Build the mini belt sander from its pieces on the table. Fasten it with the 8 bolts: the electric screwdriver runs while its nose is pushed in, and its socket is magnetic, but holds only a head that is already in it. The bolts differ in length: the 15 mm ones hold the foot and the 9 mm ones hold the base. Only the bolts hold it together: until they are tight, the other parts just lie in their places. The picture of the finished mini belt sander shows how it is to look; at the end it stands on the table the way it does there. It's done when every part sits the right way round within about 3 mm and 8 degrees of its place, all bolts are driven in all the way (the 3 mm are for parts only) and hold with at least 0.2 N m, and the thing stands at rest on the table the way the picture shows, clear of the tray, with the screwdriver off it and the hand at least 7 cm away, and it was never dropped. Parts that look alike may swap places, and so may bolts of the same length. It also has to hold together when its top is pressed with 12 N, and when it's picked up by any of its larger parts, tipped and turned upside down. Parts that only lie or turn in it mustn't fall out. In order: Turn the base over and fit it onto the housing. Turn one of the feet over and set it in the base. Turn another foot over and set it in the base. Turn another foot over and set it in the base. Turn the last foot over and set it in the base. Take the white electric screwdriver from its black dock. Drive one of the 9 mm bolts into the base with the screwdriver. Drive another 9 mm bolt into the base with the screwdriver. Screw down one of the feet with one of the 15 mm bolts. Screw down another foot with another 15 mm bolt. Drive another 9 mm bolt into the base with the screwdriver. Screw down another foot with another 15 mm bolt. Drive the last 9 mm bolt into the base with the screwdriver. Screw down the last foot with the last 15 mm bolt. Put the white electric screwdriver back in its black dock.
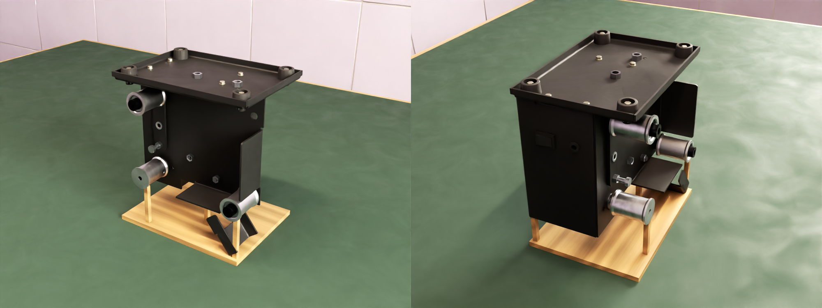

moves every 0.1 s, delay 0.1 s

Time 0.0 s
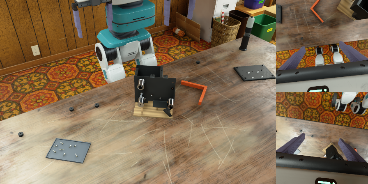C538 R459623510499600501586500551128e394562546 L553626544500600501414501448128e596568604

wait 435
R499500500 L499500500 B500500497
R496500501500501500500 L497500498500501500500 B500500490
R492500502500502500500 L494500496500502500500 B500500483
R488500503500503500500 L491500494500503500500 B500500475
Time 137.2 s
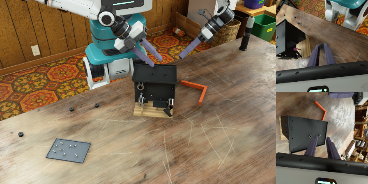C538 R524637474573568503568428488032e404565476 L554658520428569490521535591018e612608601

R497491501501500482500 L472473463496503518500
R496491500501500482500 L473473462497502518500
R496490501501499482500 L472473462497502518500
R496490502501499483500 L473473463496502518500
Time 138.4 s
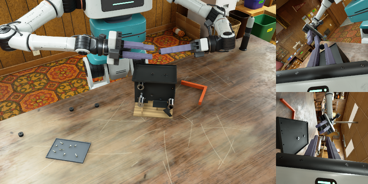C538 R520626476599510504510401486032e378620485 L526629480401510496502554584018e600630558

R497495500500500491500 L488488483498501509500e479518481
R498496500500500494500 L492492489499500505500
L496496495500500502500
L499498498
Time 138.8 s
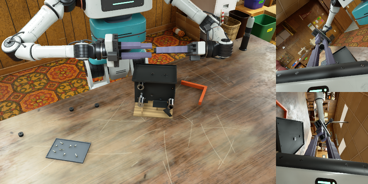C538 R518625475600501504501401486032e378630490 L522625475400501497498556583018e594634552

hold
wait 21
R501500500
R502500500
R503499499500500499500
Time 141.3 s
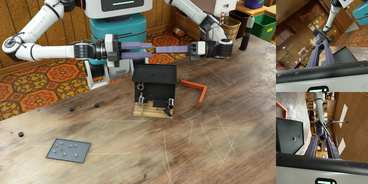C538 R519625475600500504501401486032e378631490 L522625475400501497498556583018e594634551

R504499499
R505500499
R505500499
R503500500
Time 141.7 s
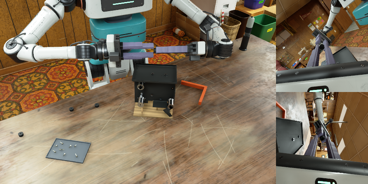C538 R520625475600500504500401486032e380632489 L522625475400501497498556583018e594634551

R502500500
R501500500
hold
R500500500500500500468
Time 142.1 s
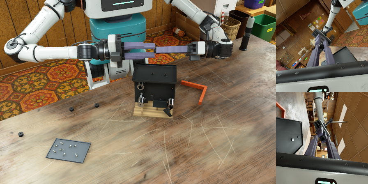C538 R521625475600500504500401486032e381632488 L522625475400501497498556583018e594634551

hold
hold
hold
hold
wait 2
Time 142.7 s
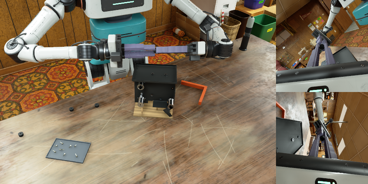C538 R521625475600500504500401486017e381632488 L522625475400501497498556583018e594634551

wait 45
L500500500500500501514
hold
L500500500500500500500
hold
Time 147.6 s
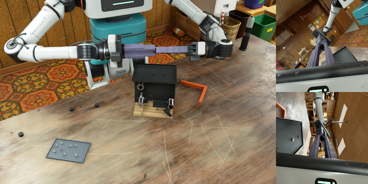C538 R521625475600500504500401486017e381632488 L522625475400500497497556583018e594634551

hold
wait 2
R499500500 L501500500
R497500501 L503500501
R494501500500500501500 L508500502
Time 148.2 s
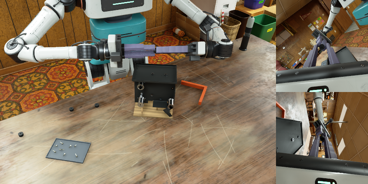C538 R521625475600500504500401486017e380632489 L522625475400500497498556583032e594634552

R491501500500500502500 L514501503
R489502499500500504500 L521503506
R488504498500500507500 L527504511
R490505498500499511500 L532506516
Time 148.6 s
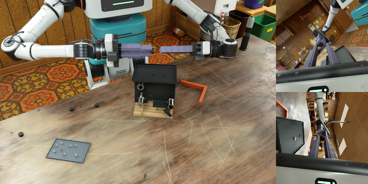C538 R517626475600504504505401486017e376626489 L530626477400500497497556583032e596634555

R493506497500499515500 L536507519
R495508496499500517500 L534507519
R496509495499500518500 L528507517
R496509496500500519500 L520506513
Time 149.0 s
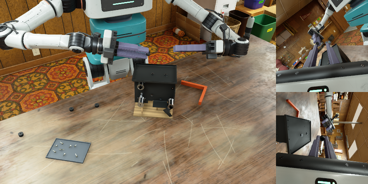C538 R514629473596526505527404487017e375609484 L545628485400500496497556583032e600634562

R496509496500501519500 L513502508
R496508495499501518500 L507501504
R495508495499500518500e516480487
R495508496500500519500 Le502497501
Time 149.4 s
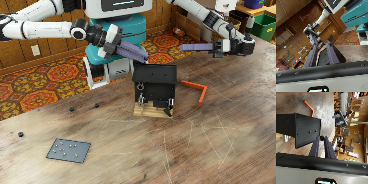C538 R512632471585552503552416488017e381600479 L550630489400500497497556583032e600634564

R495507496500500519500 L500499500
R495507496499500518500
R495508497499500518500
R495507497499500519500
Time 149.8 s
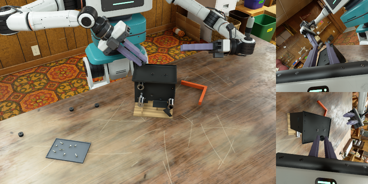C538 R510635470570572503571431488017e388594475 L550630489400500497497556583032e601633564

R494506496499500519500
R494506496499500518500
R494506496500500518500
R493505496500500518500
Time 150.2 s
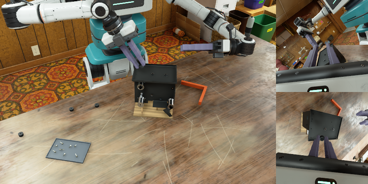C538 R507639468544590502590457489017e405585470 L550630489400500497497556583032e601633564

R493505496499500518500
R493506497499500518500
R494506497499500517500
R495508497499500515500
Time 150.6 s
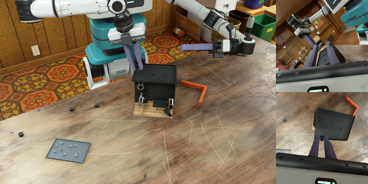C538 R504641466518598501598483490017e419579469 L550630489400500497497556583032e601633564

R496510497499500512500
R497512498499500508500
R498512499500500504500
R499510500500500502500
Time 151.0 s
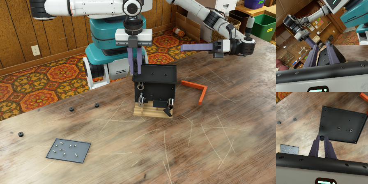C538 R503646465501600500599499490017e426579469 L550630489400500497497556583032e601633564

R500507499
hold
R500501500
hold
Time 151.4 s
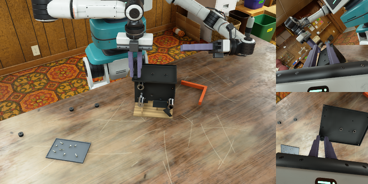C538 R503648465500600500599500490017e427580469 L550630489400500497497556583032e601633564

hold
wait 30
R500501500
R500502500
R500503500
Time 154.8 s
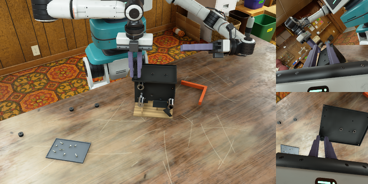C538 R503649465500600500599500490017e427580468 L550630489400500497497556583032e601633564

R500504500
R499504500
R499504500
hold
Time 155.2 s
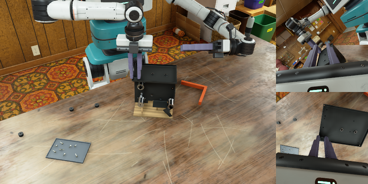C538 R502650465500600500599500490017e427581468 L550630489400500497497556583032e601633564

R500501500500500500514
R500501500500500500512
hold
R500500500
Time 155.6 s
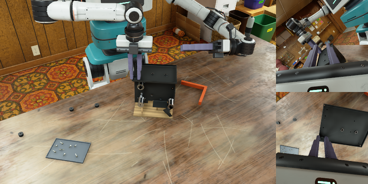C538 R502651465500600500599500490029e427581468 L550630489400500497497556583032e601633564

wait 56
R501499500
R501497500
R499494501
R496492501
